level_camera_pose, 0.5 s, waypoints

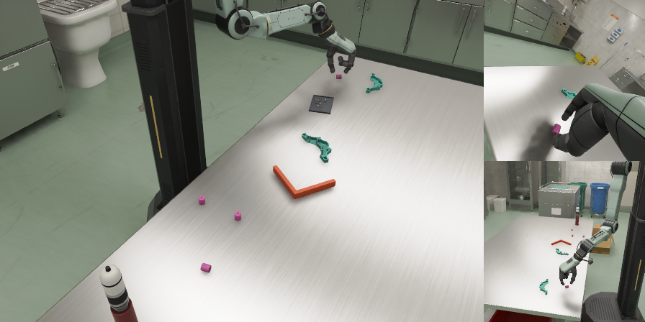R 383 739 1503, 0 100 0, 99 0 -13, 18, tips 20 30 149, 20 82 150, 8 52 90, -14 49 80. Base. Camera 1542, -1 63 78, 100 1 0
R596685626500600500599500487018t500500500i500500500m500500500r500500500 B500500500

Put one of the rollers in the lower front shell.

R596690626500600501599500487018
